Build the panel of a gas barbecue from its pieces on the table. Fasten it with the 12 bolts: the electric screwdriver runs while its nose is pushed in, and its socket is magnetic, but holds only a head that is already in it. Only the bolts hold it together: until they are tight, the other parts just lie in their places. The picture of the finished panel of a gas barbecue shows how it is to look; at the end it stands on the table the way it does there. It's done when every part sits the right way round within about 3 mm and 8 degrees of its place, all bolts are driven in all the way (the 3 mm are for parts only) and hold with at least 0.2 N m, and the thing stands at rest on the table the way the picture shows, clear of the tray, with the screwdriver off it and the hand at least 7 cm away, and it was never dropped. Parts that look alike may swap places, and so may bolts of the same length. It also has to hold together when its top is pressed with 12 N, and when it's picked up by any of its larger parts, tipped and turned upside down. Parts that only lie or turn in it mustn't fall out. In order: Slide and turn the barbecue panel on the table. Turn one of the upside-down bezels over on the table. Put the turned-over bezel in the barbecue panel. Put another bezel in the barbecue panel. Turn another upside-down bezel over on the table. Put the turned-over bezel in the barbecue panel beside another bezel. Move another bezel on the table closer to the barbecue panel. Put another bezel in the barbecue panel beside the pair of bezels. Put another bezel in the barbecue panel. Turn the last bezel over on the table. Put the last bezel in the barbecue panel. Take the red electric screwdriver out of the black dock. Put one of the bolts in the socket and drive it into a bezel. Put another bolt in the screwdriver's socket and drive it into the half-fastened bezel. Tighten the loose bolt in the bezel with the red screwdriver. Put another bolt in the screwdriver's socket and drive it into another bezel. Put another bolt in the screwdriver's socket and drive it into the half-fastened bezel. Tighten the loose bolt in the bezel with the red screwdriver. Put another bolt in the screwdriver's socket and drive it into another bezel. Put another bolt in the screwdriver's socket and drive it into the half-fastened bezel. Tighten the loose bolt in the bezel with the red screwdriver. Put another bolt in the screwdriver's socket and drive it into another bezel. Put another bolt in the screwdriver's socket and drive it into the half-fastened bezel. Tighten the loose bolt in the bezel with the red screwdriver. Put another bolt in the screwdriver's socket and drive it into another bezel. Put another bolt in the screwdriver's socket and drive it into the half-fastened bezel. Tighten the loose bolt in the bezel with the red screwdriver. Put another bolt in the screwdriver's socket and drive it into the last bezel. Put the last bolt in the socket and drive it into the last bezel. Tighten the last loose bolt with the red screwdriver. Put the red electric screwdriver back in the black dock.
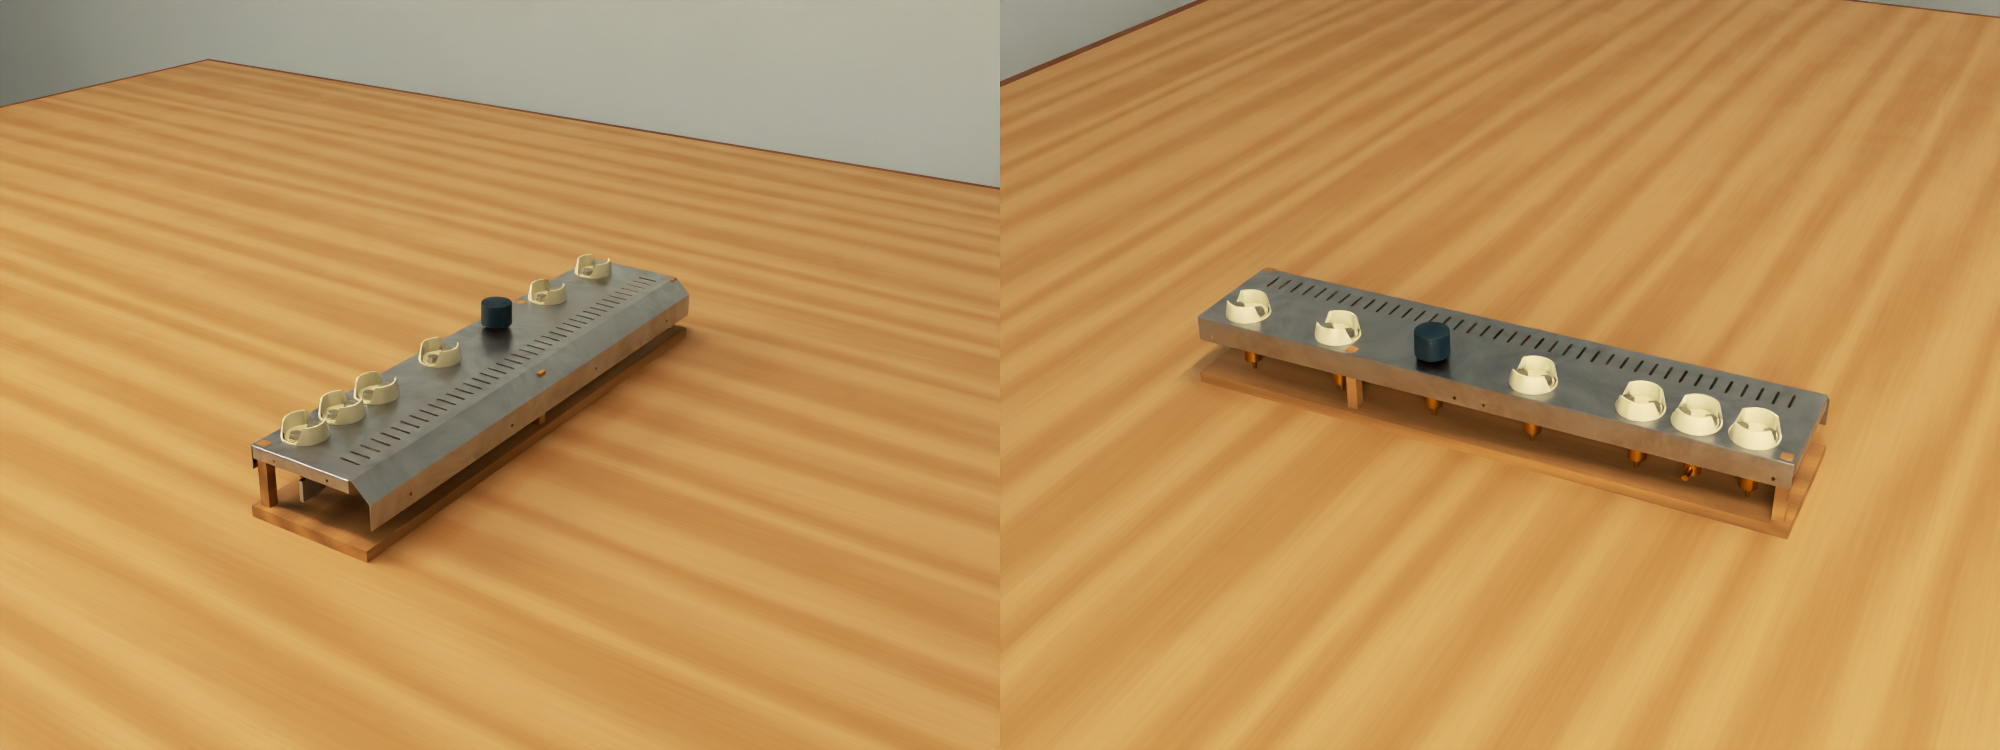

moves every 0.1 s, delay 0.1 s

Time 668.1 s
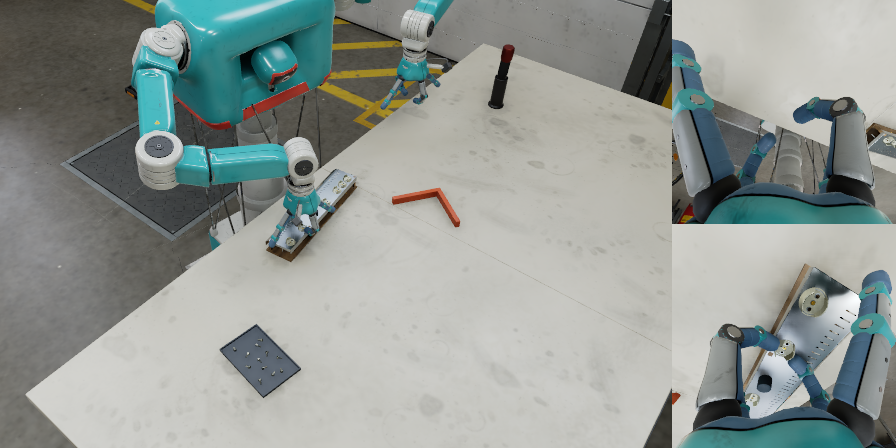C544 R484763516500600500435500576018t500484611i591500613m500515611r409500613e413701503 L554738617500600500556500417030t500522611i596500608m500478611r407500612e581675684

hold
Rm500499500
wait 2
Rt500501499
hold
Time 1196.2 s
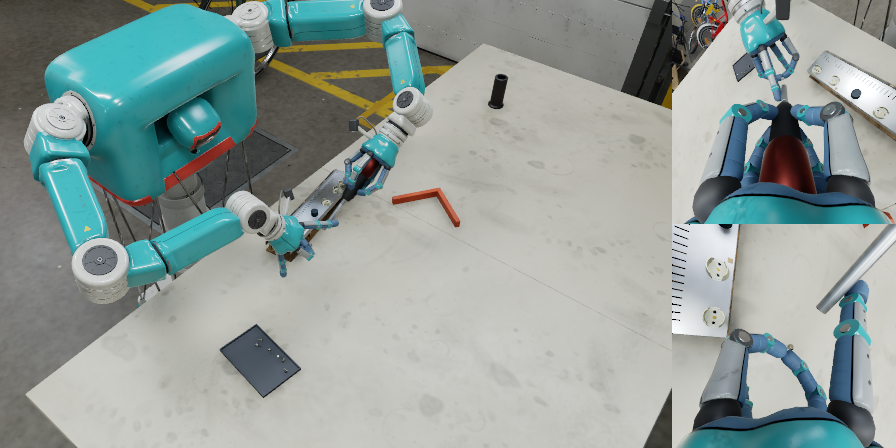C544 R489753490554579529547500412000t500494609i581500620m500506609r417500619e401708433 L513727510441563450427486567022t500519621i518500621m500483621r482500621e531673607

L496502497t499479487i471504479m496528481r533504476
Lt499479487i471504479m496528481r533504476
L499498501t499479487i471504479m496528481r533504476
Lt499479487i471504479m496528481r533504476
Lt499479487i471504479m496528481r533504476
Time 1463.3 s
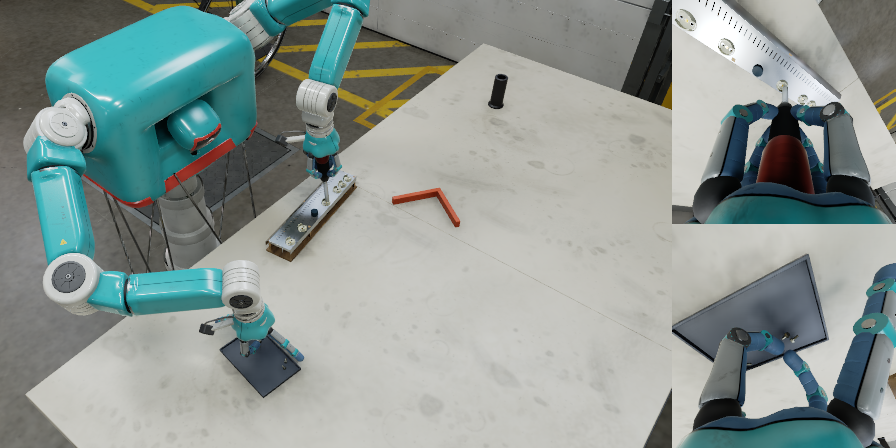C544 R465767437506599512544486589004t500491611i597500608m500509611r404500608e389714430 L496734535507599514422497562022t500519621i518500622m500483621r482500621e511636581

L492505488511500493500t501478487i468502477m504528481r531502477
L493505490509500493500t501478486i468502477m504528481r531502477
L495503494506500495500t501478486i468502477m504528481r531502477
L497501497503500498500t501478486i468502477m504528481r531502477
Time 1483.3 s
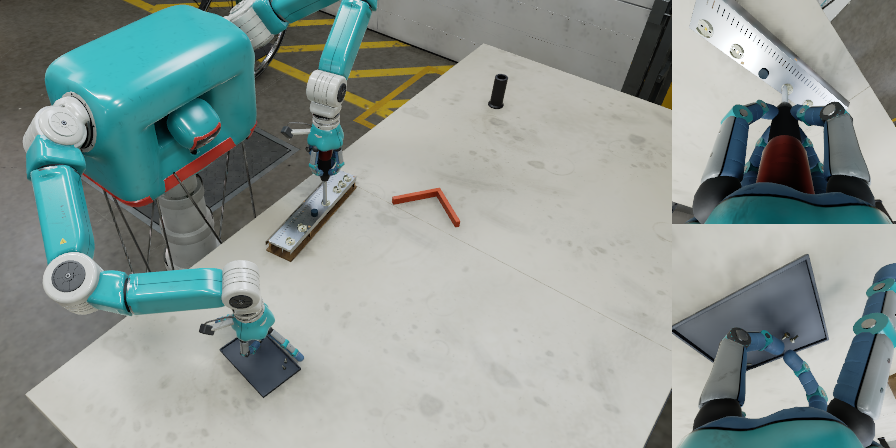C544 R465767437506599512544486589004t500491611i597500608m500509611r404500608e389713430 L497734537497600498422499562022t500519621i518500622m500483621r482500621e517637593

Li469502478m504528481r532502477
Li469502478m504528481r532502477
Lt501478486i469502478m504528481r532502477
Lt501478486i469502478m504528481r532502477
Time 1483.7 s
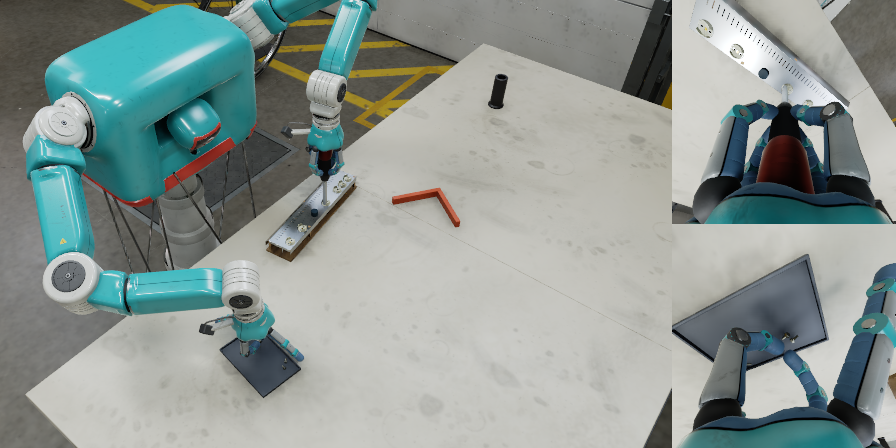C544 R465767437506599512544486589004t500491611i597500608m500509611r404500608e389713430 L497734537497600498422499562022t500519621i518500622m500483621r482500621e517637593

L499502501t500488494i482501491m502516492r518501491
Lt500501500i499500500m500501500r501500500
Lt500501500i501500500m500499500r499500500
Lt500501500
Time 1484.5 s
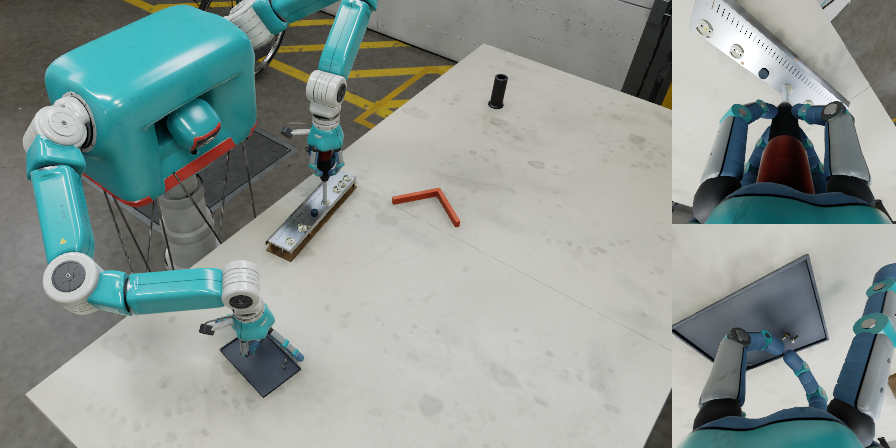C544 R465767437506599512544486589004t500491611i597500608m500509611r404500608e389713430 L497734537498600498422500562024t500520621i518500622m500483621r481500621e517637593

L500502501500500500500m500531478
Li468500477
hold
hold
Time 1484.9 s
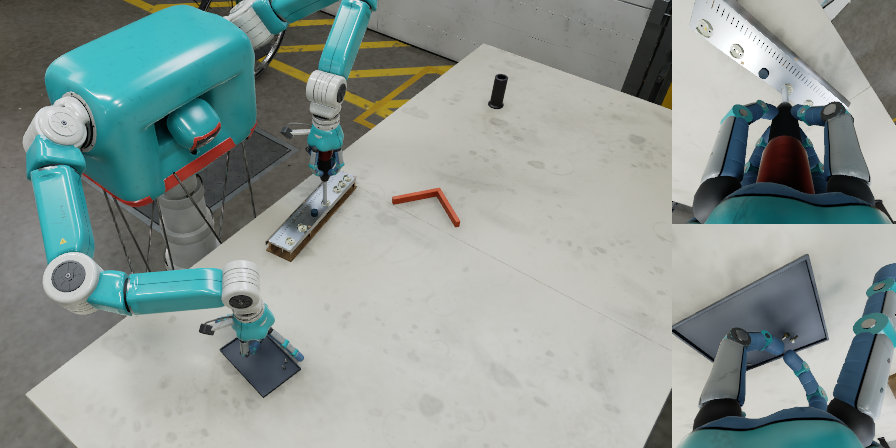C544 R465767437506599512544486589004t500491611i597500608m500509611r404500608e389713430 L497734537498600498422500563022t500519621i518500622m500483621r482500621e517637593

hold
hold
hold
hold
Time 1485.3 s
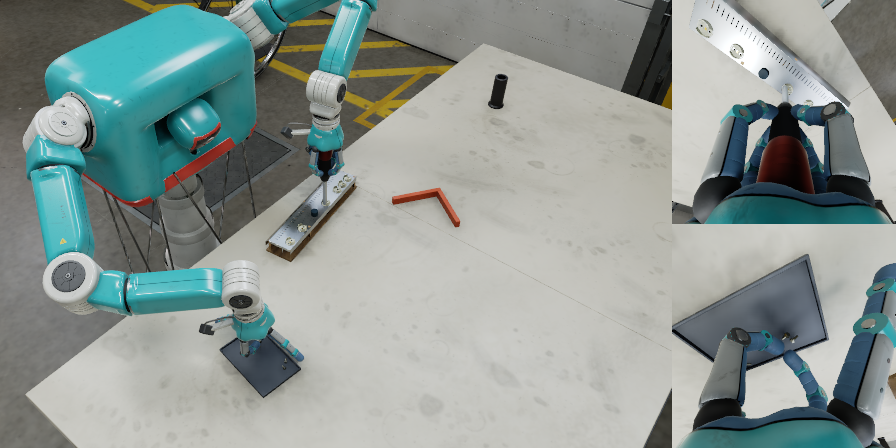C544 R465767437506599512544486589004t500491611i597500608m500509611r404500608e389713430 L497734537498600498422500563022t500519621i518500622m500483621r482500621e517637593

hold
hold
hold
hold
hold
hold
hold
hold
hold
hold
hold
Lm500531479
hold
hold
hold
L499501501
hold
Lm500531478
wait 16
Li468501477
Li468501477r532501478
Li468501477r532501478
Li468501477r532501478
Li468501477r532501478
R500499501 Li468501477r532501478
R501503501 L500501501i468501477r532501478
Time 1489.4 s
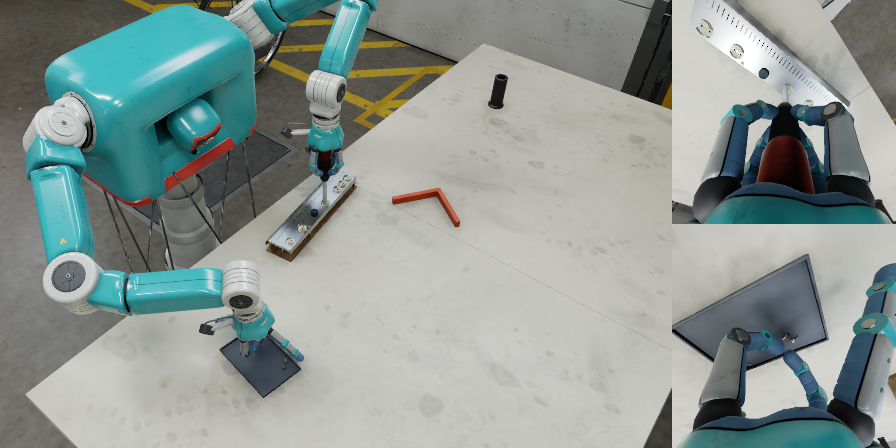C544 R465767437506599512544486589004t500491611i597500608m500509611r404500608e389713430 L497734537498600498422500563022t500519621i518500622m500483621r482500621e517637593

R503509502 L500500502499500501500i468501477r532501478
R502510502 L501499504497500502500i468501477r532501478
R501508501 L503498506495500503500i468501477r532501478
R500505500 L505499509492500504500i468501477r532501478
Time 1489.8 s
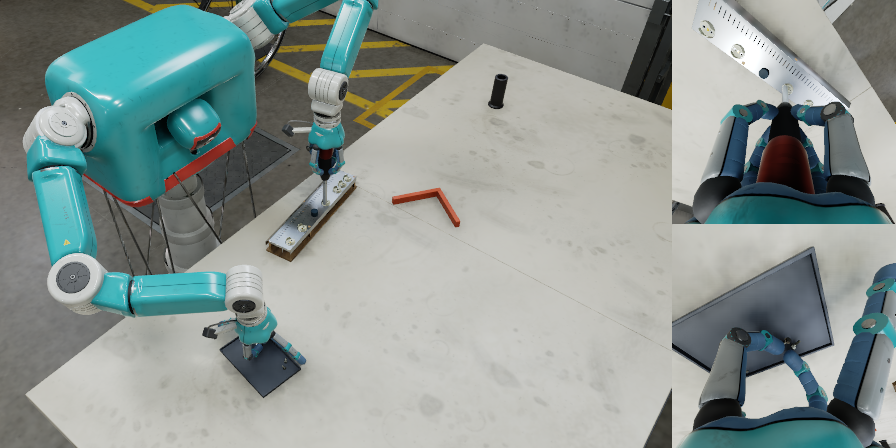C544 R466771438506599513544486589004t500491611i597500608m500509611r404500608e390715431 L498734538496600495422500563022t500519621i518500622m500483621r482500621e518637595

R499503501 L506499512490500506500i468501477r532501478
R497502502 L508500513489500507500i468501477r532501478e506511539
R495502503 L508501513488500507500i468501477r532501478
R494501504 L507502513488500507500i468501477r531501478
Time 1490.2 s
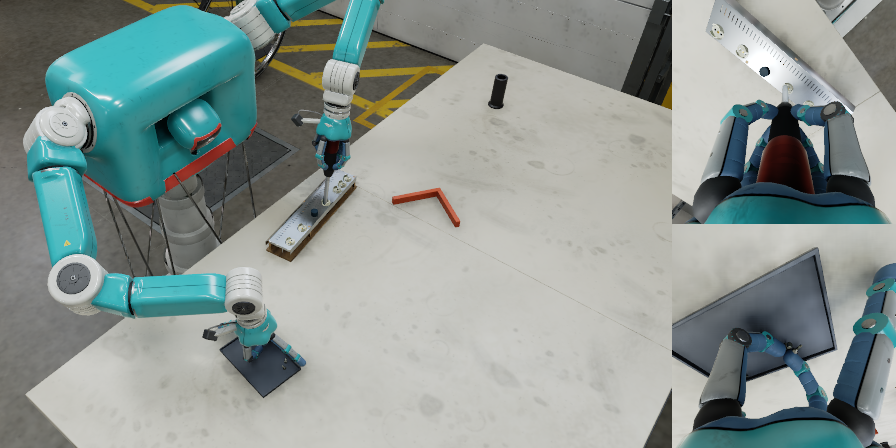C544 R466772438506599512544486589002t500493609i597500608m500509611r404500608e390716432 L500734542487597480422503562022t500519621i518500622m500483621r482500621e520641609

R494501503t500497503 L507503512489500506500i468501477r532501478
R494502501500495501500 L506503510491500505500i468501477r532501478
R493502499500488501500t500497504 L504503507493500504500i468501477r531501478
R492502498499485501500t500496504 L502502504496500503500i468501477r531501478
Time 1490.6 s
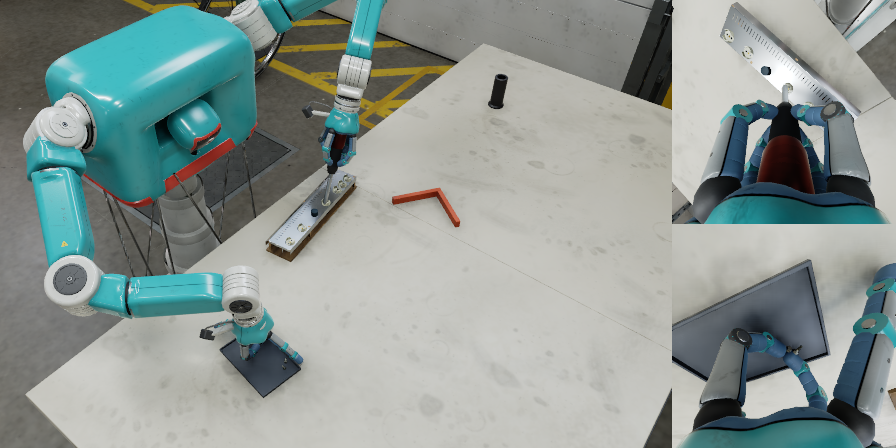C544 R464772438505599512539487591002t500493609i597500608m500508611r404500608e389716431 L503736547479591465422505562022t500519621i518500622m500483621r482500621e522648625

R492501498498485501500m500501501 L501500502i468501477r531501478
R492501498498485501500t500495505 Li468501477r531501478
R493501498497485501500t500494505 L499498500i468501477r531501478
R493501498496485501500 L499495501i468501477r531501478
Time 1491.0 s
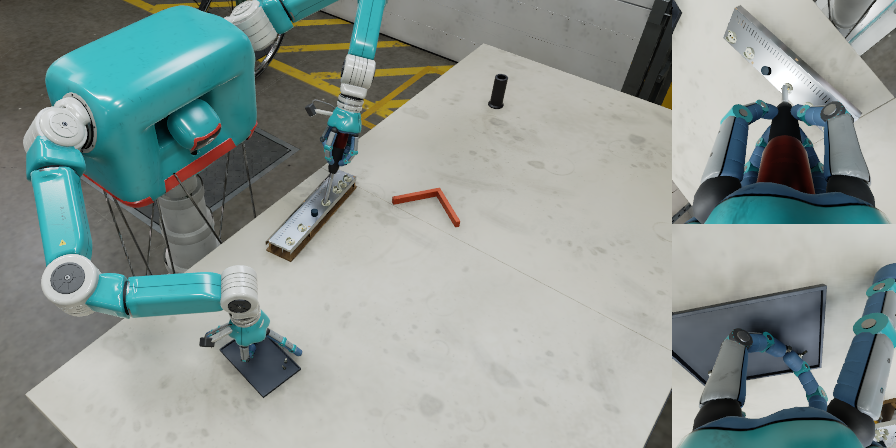C544 R461772438502599510518489598002t500493610i597500608m500509611r404500608e388715430 L504736548477590463421505562022t500519621i518500622m500483621r482500621e522650629

R493502499495484501500t500494505 L500492502i468501477r531501478
R492502499494484501500t500494505 L501487502500500500500i468501477r532501478
R492502499494485501500t500494505 L501483502i468501477r532501478
R493507499496491500500 L504479499499500501500i468501477r532501478
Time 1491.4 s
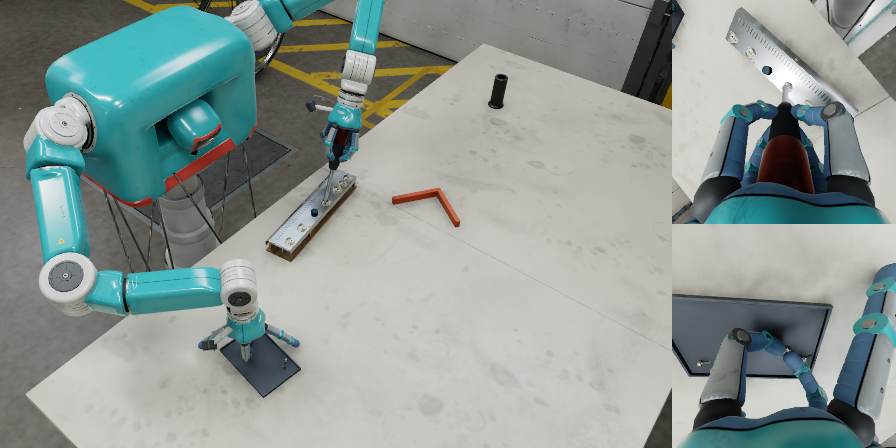C544 R459772437500600502494498600003t500492611i597500608m500509611r404500608e387713429 L504733549477590463421505562022t500519621i518500622m500483621r482500621e521650631

R494511500t500500503m500497500 L507478493499501503500i468501477r532501478
R494512500t500503501m500496500 L511478484497501507500i468501477r532501477
R494512500t500504501m500496501 L514479476495501510500i468501477r532501477e505503489
R494511501t500498502m500502502 L516482469494501512500i468501477r532501477
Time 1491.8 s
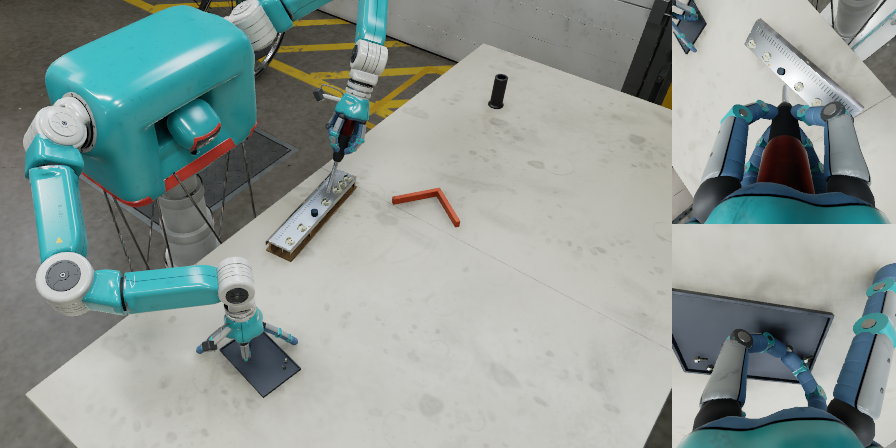C544 R459773437501600499489501599000t500494609i597500608m500506609r404500608e386713429 L507724544470586460422502562022t500519621i518500622m500483621r482500621e520650633

Rt500501500i498500502m500497499r501500501 L517485464493502513500i468501477r532501477
R493511500t500504497i495500504m500492495r505500504 L518488462493502513500i468501477r532501477
Rt500507496i495500504m500489493 L518491462493501513500i468501477r532501477
R493510500i495500504r505500504 L515494465493501513500i468501477r532501477
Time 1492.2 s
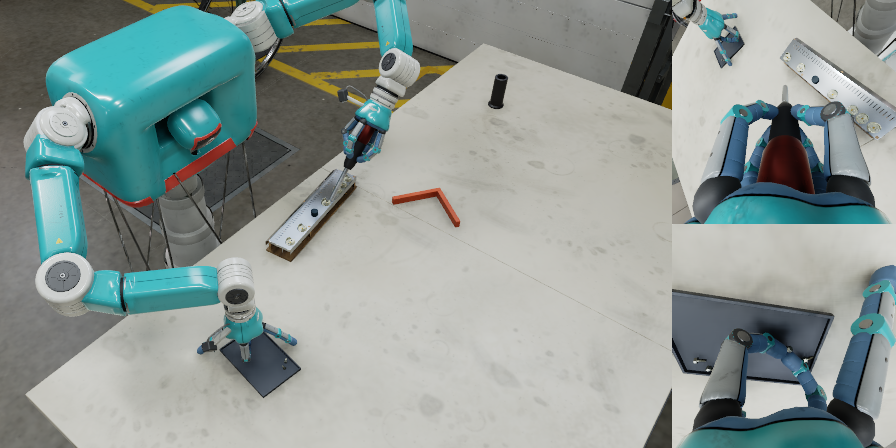C544 R458773437501600500489500599000t500494608i594500610m500506608r406500611e386713429 L515718529453574453424493565022t500519621i518500622m500483621r482500621e525655623

R493510500t500506497i495500504r505500504 L512496470494501511500i468501477r532501477e511529477
R492510500r505500504 L508497479496501507500i468501477r532501477
Ri495500504r505500504 L505498487497500504500i468501477r532501477
R492510500i495500504r505500504 L501497493498500502500i468501477r532501477e502510497
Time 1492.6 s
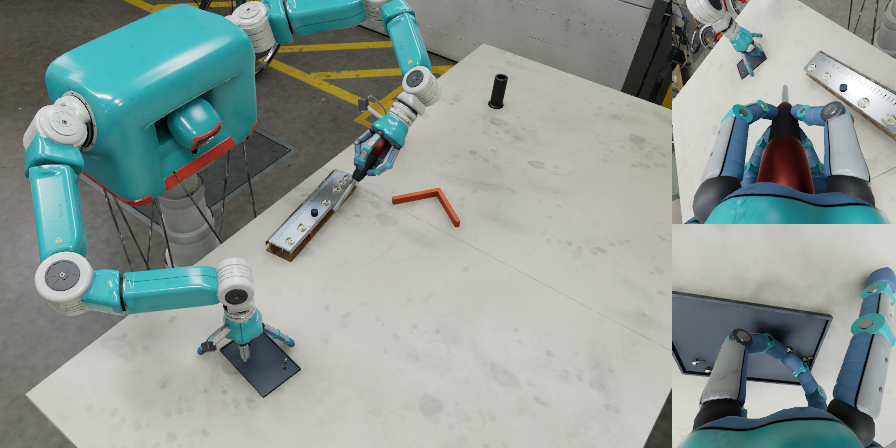C544 R458773437501600500489500599000t500494608i593500611m500506608r409500613e386712429 L520718517442563449427487567022t500519621i518500622m500483621r482500621e530666612

Ri495500504 L500497498i468501477r532501477
R493508501i495500504 Li468501477r532501477
R494506501i495500504 L499498500500499500500i468501477r532501477
R494504500i495500504 Li468501477r532501477
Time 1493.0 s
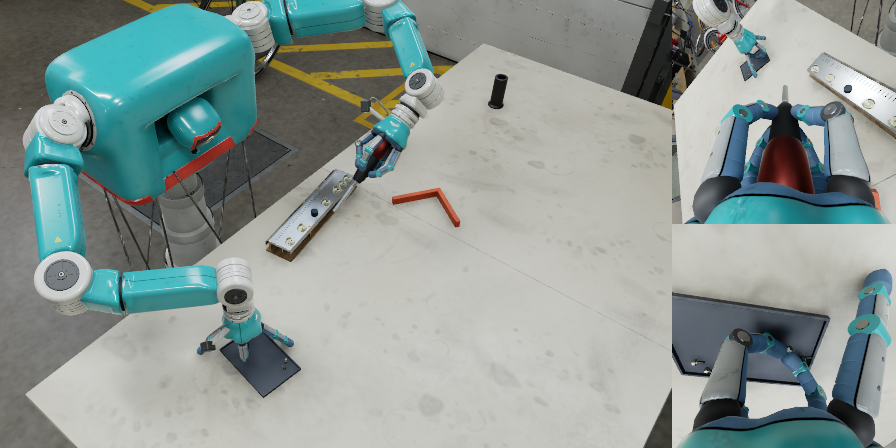C544 R458773437501600500489500599000t500494608i592500613m500505608r409500613e386712429 L520717516441562448427487567022t500519621i518500622m500483621r482500621e530669611

R495502500i495500504 Li468501477r532501477
R496499500i494500504 Li468501477r532501477
R497496500t500507495m500489492 Li468501477r532501477
R498492500r505500504 Li468501477r532501477
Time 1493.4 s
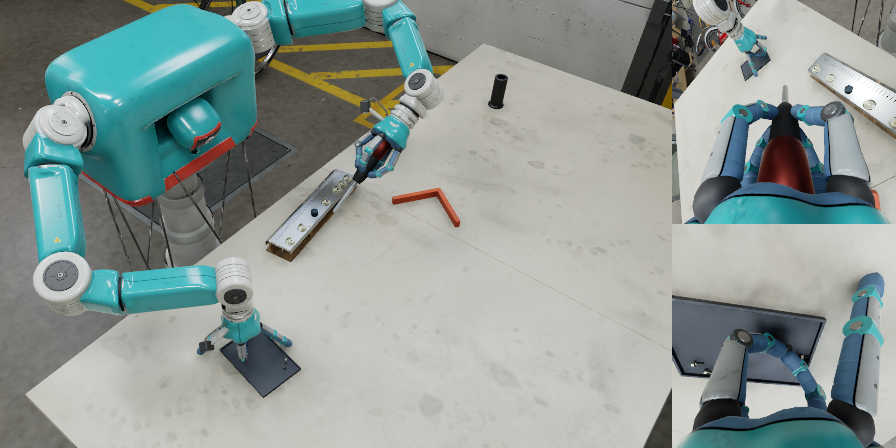C544 R457772436499600500489500599000t500494609i588500615m500505609r410500614e385712429 L520718516441561447427487567022t500519621i518500622m500483621r482500621e530669612

R498489500i495500503m500489491r506500504 Li468501477r532501477
R499486500i494500503 Li468501477r532501477
R499486500i495500503r502500501 Li468501477r532501477
R499490501i495500503 Li468501477r532501477
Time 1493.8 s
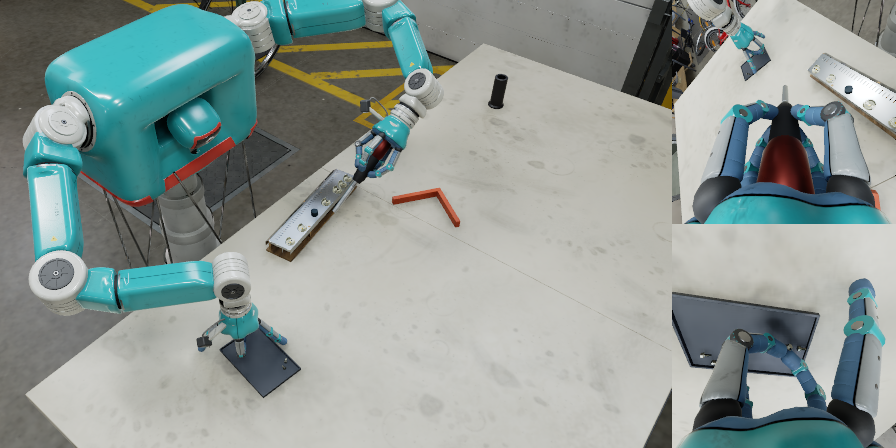C544 R456768436500600500489500599000t500494610i582500619m500505610r418500619e385710428 L520717516441561447427487567022t500519621i518500622m500483621r482500621e530669612

Ri495500502 Li468501477r532501477
Ri497500501 Li468501477r532501477
Ri498500501 Li468501477r532501477
Ri498500501 Li468501477r532501477
Li468501477r532501477
Li468501477r532501477
Li468501477r532501477
Li468501477r532501477
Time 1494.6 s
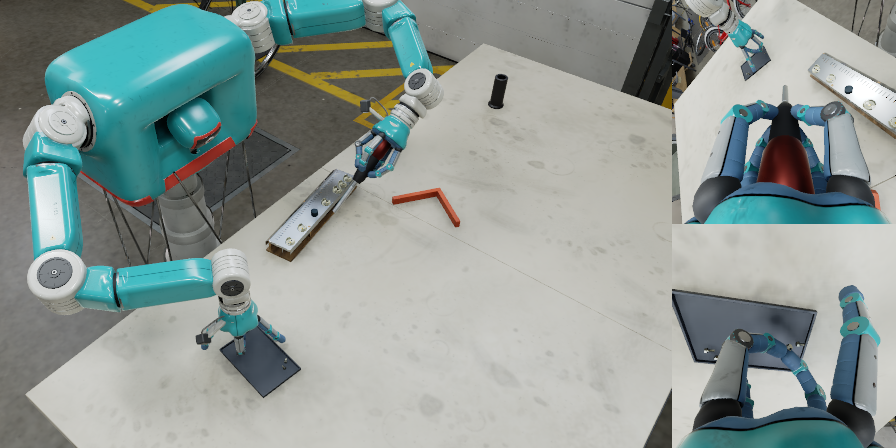C544 R456767436500600500489500599000t500494610i575500622m500505610r420500620e384709427 L520717516441561447427487567022t500519621i518500622m500483621r482500621e530669612

Li468501477r532501477
Li468502477r532501477
Li468502477r532501477
Li468502477r532502477
Li468502477r532502477
Li468502477r532502477
Li468502477r532502477
Li468502477r532502477
Li468502477r532502477
Li468502477r532502477
Li468502477r532502477
Li468502477r532502477
Li468502477r532502477
Li468502477r532502477
Li468502477r532502477
Li468502477r532502477
Li468502478r532502477
Li468502478r532502477
Li468502478r532502477
Li468502477r532502477
Li468502477r532502477
Li468502477r532502477
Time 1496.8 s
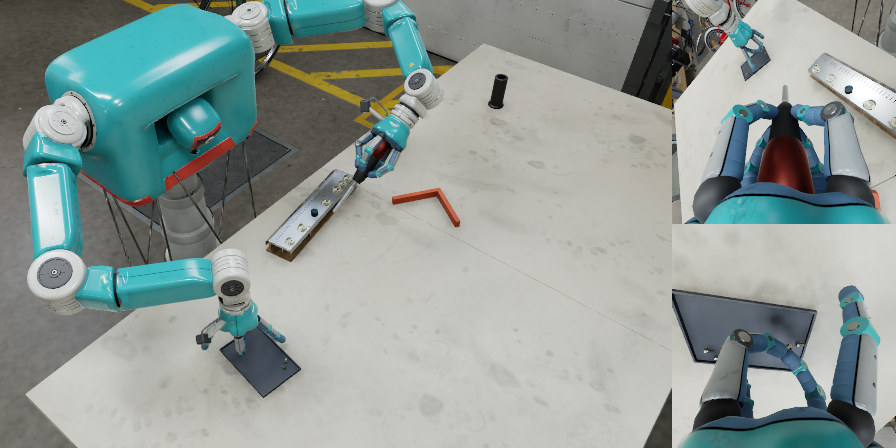C544 R456767436500600500489500599000t500494610i575500622m500505610r420500620e385709427 L520717516441561447427487567022t500519621i517500622m500483621r482500621e530669612

Li468502477r532502477
Li468502477r532502477
Li468502477r532502477
Li468502477r532502477
Li468502478r532502477
Li468502478r532502477
Li468502478r532502477
Li468502477r532502477
Li468502477r532502477
Li468502478r532502477
R500498502500497500500 Li468502478r532502477
R502497504500493499500 L500497501i468502478r532502477
R504494509501486497500 Li468502478r532502477e500505500
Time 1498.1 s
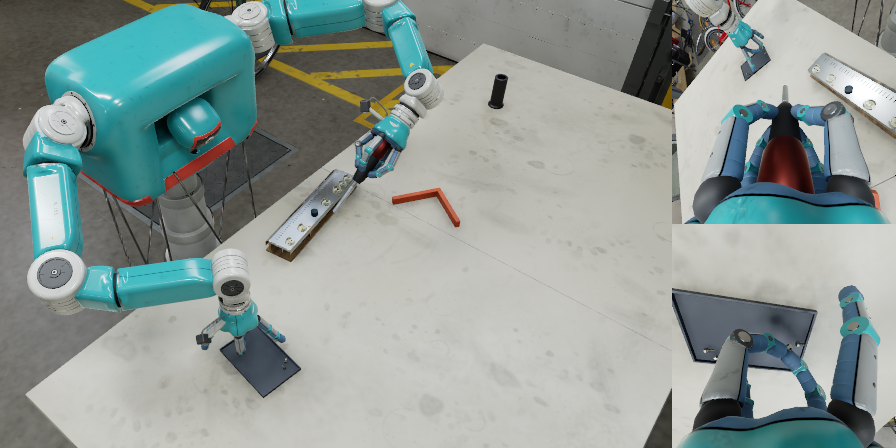C544 R456767436500600500488500599000t500494610i575500622m500505610r420500620e385709427 L520717516441561447427487567022t500519621i517500622m500483621r482500621e530669612

R506492513501479496500e502498498 Li468502478r532502477
R508490517501473495500 Li468502478r532502477e501504500
R511487520501468494500 Li468502478r532502477
R510491523501465493500 Li468502478r532502477
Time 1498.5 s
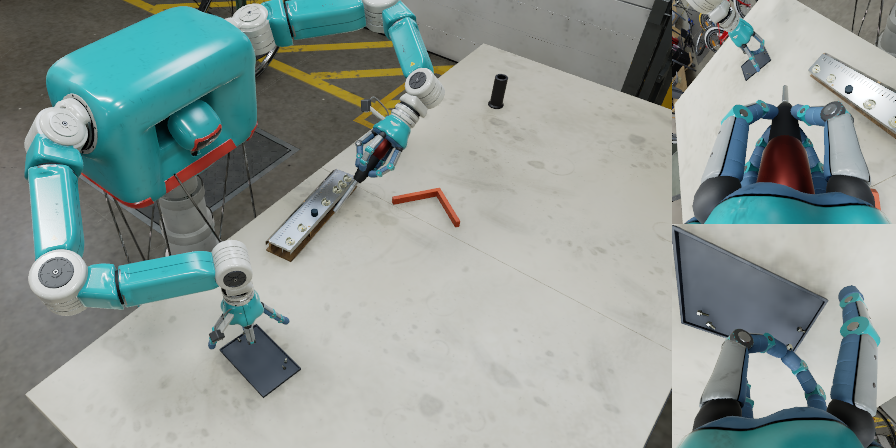C544 R460763442505600502459500591000t500494610i575500622m500505610r419500620e386708427 L520717516441561447427487567022t500519621i517500622m500483621r482500621e530670612

R511490522500465492500 L500497500i468502478m500531479r532502477
R510491521499465492500 Li468502478r532502477
R510490521498465491500 L500497501i468502478r532502477
R510491521497465491500 Li468502477r532502477
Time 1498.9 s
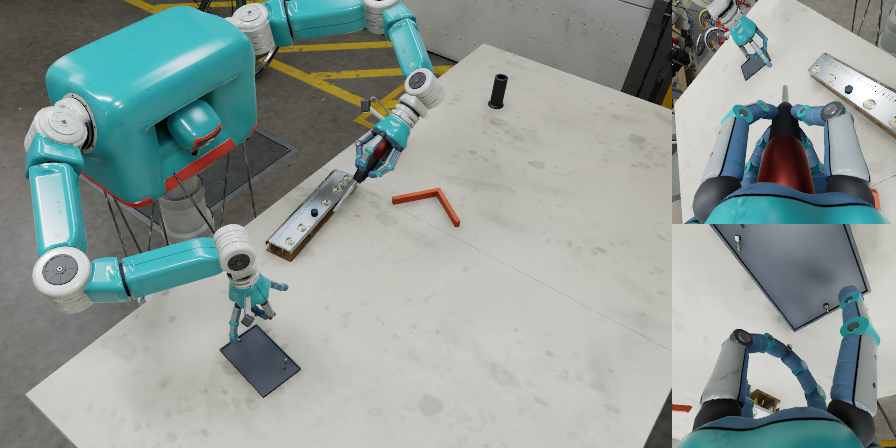C544 R465760451514599507419507558000t500494610i575500622m500505610r419500620e388707427 L520717516441561447427487567022t500519621i517500622m500483621r482500621e530670612

R509492521496465490500 L500498501i468502477r532502477
R508492520496465490500 Li468502477r532502477
R507492519495465490500 Li468502477r532502477
R508493519494466489500 L500497501i468502477r532502477
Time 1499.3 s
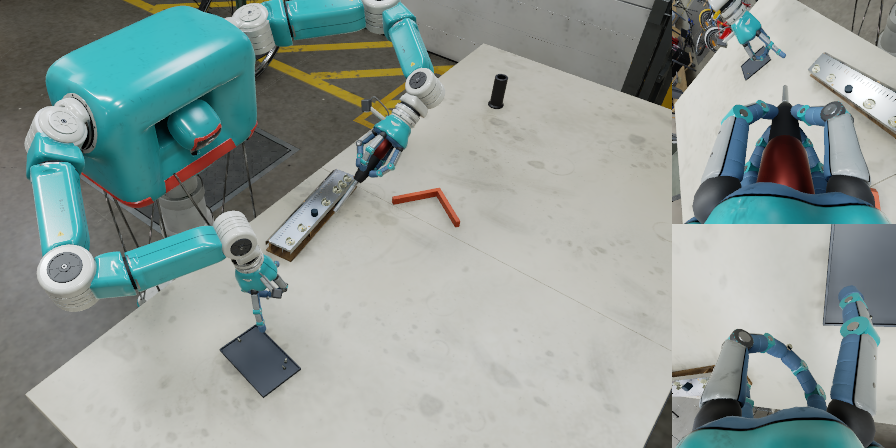C544 R469757460523597512403522508000t500494610i575500622m500505610r419500620e390706427 L520717516441561447427487567022t500519621i517500622m500483622r482500621e530670612

R508494519493466489500 L500497502i468502477r532502477
R508494518493466488500 Li468502477r532502477
R509495517492467488500 Li468502477r532502477
R509496517491467488500 L500498501i468502477r532502477
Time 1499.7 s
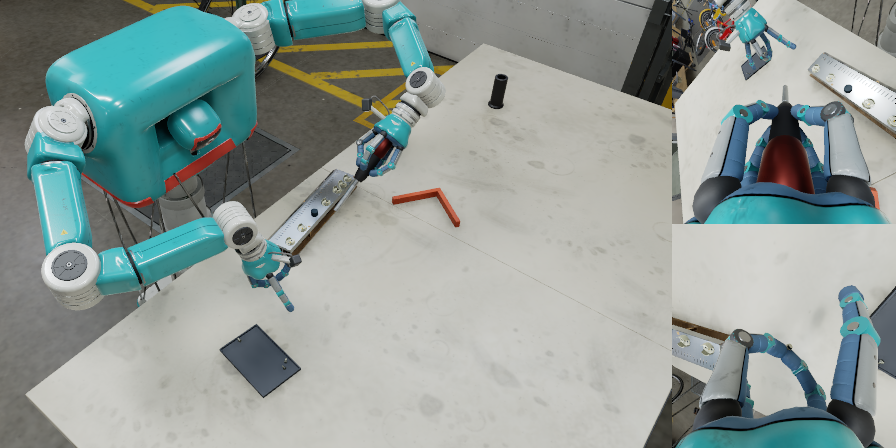C544 R473755468531593517417536457000t500494610i575500622m500505610r419500620e391706428 L521717516441561447427487567022t500519621i517500622m500483622r482500621e530670613

R510496517490467487500 L500498501i468502477r532502477
R511496518489468486500 Li468502477r532502477
R511497518489468486500 Li468502477r532502477
R511498518488469486500 Li468502477r532502477
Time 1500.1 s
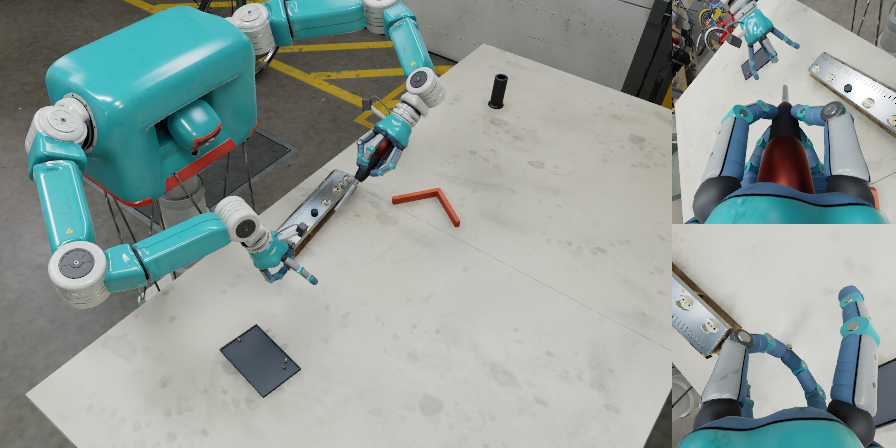C544 R478754476540589521456538419000t500494610i575500622m500505610r419500620e394706429 L521717517441561447427487567022t500519621i517500622m500483622r482500621e530670613

R512498516487470486500 Li468502477m499531478r532502477
R512497516487470486500 Li468502478r532502477
R512498516487470485500 L500497501i468502477r532502477
R510499514487473486500 Li468502477r532502477
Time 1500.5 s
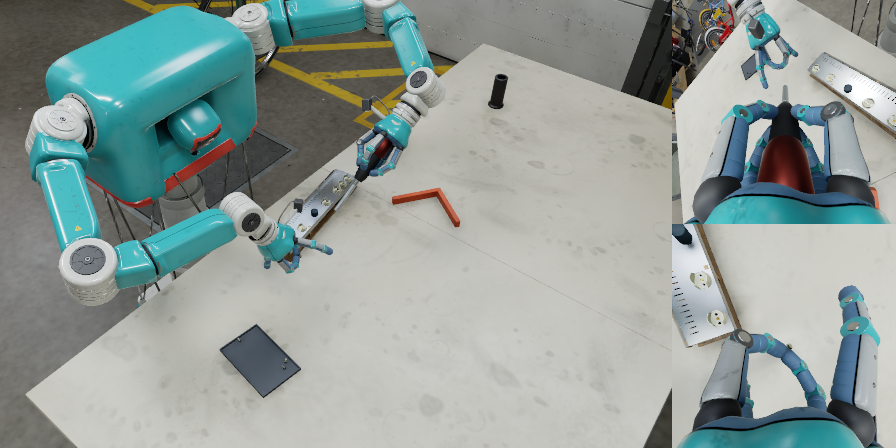C544 R484753483547584525506525403000t500494610i575500622m500505610r419500620e398705430 L521717517441561447427487567022t500519621i517500622m500483621r482500621e530670613

R509500512488477488500 Li468502477r532502477
R507499510491483491500 L499500501i468502477r532502477
R504498507494489494500 L498503500i468502477r532502477
R502498503497495496500 L492509495i468502477m499531478r532502477
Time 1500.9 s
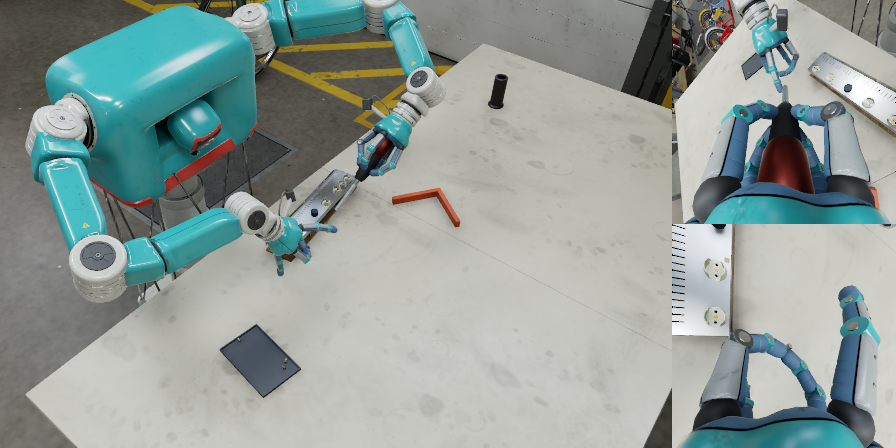C544 R488753489553580529542505409000t500494610i575500622m500505610r419500620e401705432 L521717517441561447427487567022t500519621i517500622m500483621r482500621e530670613

L486515488i468502477m499531478r532502477
R499499501500500500500 L483518486i468502477m499531478r532502477
L483518486i468502477m499531478r532502477
L486513490i468502477m499531478r532502477
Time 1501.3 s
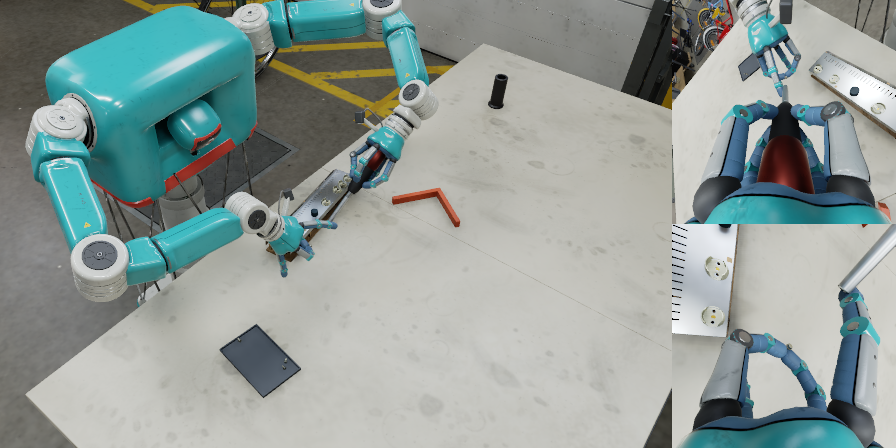C544 R489753489554579529547501411000t500494610i575500622m500505610r419500620e401705432 L516723512441561448427487567022t500519621i517500622m500483621r482500621e531674609

L491507494i468503477m499531478r532502477
L495503497i468503477m499531478r532502477
Li468503477m499531478r532502477
Li468503477m499531478r532502477
